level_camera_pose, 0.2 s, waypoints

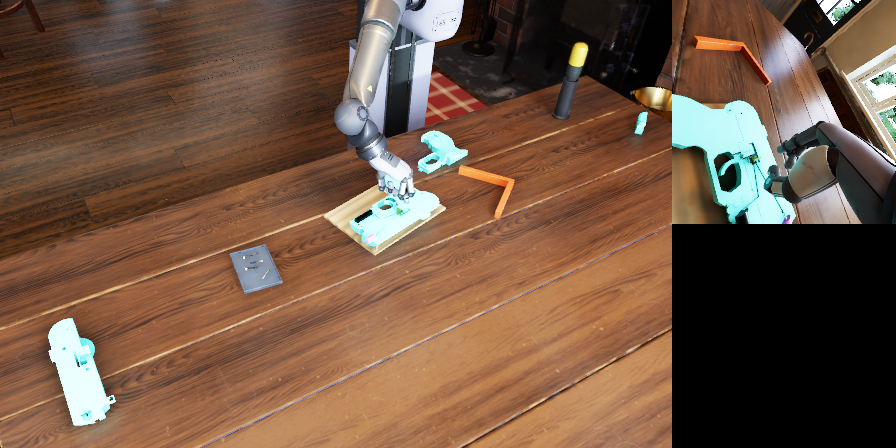R 131 804 989, 0 100 0, 93 0 -38, 16, tips 15 26 96, 14 65 109, 4 44 89, -8 34 55. Base. Camera 884, 1 67 74, 100 -1 0
R533701497500600500593500462016t500500500i500500500m500500500r500500500 B500500500

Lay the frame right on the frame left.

R533701497500600500593500462081t498465508i505524496m501539518
